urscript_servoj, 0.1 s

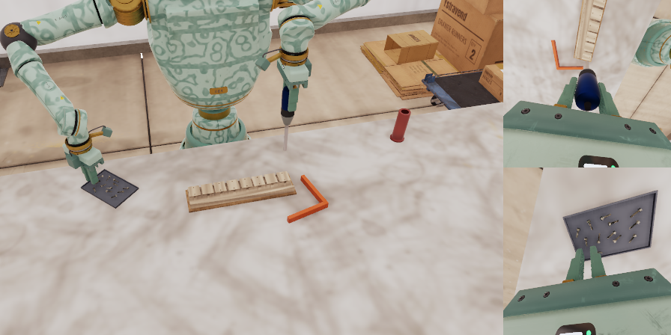R joints 59 80 -83 110 -129 74 -119, 362 -426 794, 0 0 -100, 74 68 0, 13. L joints -56 147 70 103 139 -97 5, 470 141 1057, 0 -1 -100, -100 -1 0, 37. Torso joints 311. Base. Camera 1365 -165 1711, -71 16 -69, 22 98 0
servoj([1.0359, 1.4012, -1.4565, 1.9255, -2.2581, 1.2893, -2.0780]) # right
rq_move(225) # right
servoj([-0.9774, 2.5634, 1.2302, 1.8054, 2.4323, -1.6878, 0.0827]) # left
rq_move(169) # left
set_torso([0.311])
set_base([0.000, 0.000, 0.0000])

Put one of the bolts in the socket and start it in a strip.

servoj([1.0144, 1.3914, -1.4647, 1.9237, -2.2715, 1.2627, -2.0428]) # right
servoj([-0.9750, 2.5616, 1.2315, 1.8091, 2.4299, -1.6865, 0.0845]) # left
rq_move(192) # left
